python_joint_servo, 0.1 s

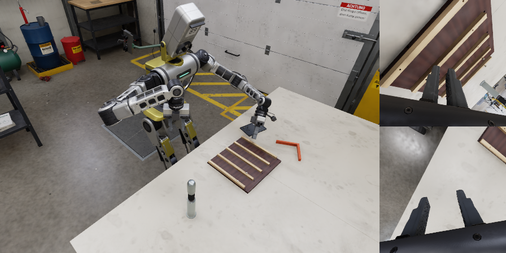R joints 102 72 -76 123 -72 109 -76, 328 -291 308, 0 0 -100, 76 65 0, 44. L joints 47 37 -48 81 -96 67 56, 532 134 85, 17 -61 -77, 44 -65 61, 12. Torso joints 399. Base. Camera 929 -897 1011, -51 59 -63, 76 65 0
right.servo_j([1.780, 1.264, -1.333, 2.152, -1.261, 1.894, -1.325])
right.gripper.move(0.044)
left.servo_j([0.814, 0.648, -0.842, 1.418, -1.675, 1.171, 0.970])
left.gripper.move(0.012)
torso.move(0.399)
base.move(0.000, 0.000, 0.000)

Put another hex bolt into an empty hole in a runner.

right.servo_j([1.780, 1.263, -1.333, 2.152, -1.261, 1.894, -1.324])
left.servo_j([0.791, 0.751, -0.814, 1.464, -1.633, 1.245, 1.339])
